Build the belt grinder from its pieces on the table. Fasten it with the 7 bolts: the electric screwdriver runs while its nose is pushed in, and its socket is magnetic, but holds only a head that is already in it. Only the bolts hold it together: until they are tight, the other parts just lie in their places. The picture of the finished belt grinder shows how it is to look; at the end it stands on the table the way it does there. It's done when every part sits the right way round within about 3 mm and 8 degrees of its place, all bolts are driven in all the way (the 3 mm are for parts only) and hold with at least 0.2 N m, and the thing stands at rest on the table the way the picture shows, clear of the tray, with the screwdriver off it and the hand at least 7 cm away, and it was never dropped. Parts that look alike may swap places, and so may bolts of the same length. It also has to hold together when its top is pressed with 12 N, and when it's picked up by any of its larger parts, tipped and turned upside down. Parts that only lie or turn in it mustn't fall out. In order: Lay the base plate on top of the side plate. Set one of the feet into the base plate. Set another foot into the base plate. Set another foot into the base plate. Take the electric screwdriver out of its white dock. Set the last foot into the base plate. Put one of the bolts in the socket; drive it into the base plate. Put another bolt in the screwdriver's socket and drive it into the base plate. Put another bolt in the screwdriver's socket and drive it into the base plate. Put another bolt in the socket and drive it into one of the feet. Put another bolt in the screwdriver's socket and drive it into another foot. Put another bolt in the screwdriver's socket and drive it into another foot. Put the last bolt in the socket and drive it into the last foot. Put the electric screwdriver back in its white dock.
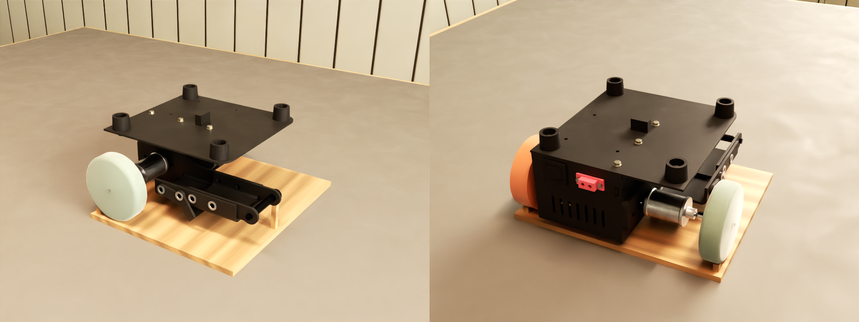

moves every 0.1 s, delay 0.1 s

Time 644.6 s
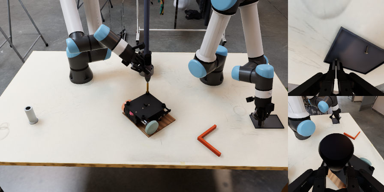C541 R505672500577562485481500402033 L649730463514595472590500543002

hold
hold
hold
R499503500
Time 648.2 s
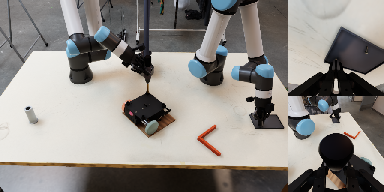C541 R505674500577562485481499402033 L649730463514595472590500543002

hold
hold
hold
R499503500
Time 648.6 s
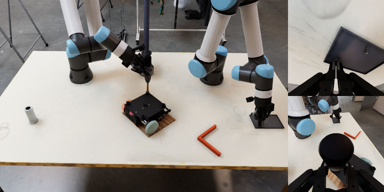C541 R505674500577562485481499402033 L649730463514595472590500543002

hold
hold
hold
hold
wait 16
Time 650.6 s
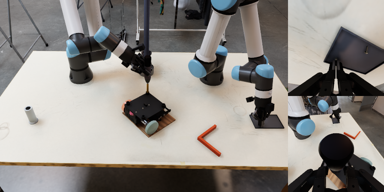C541 R505674500577562485481499402033 L649730463514595472590500543002

hold
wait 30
L500499500
R500501500 L500496500
R500498500 L500491500
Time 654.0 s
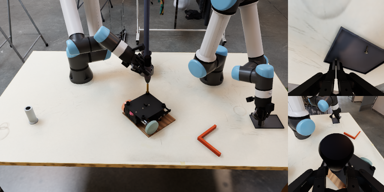C541 R505674500577562485481500402033 L649730463514595472590500543002

R500493500 L497485500501499502500
R501490499 L491481501502497506500
R507486497 L482481502503494511500
R515486494 L473485504505492516500
